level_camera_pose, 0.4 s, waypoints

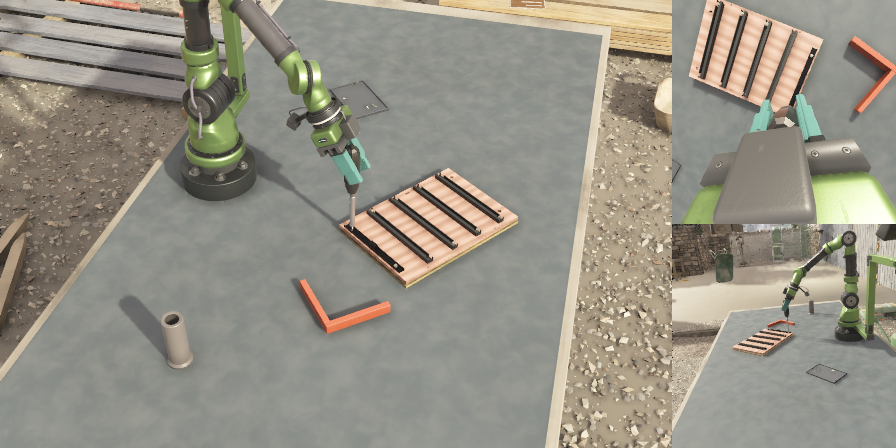R 25 1028 1321, 45 88 -16, -36 1 -93, 34. Camera 1203, -1 66 75, 100 2 0
R506757580545588484464501407034

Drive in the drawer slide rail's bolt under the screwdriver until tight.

R507757581544588484464501407000
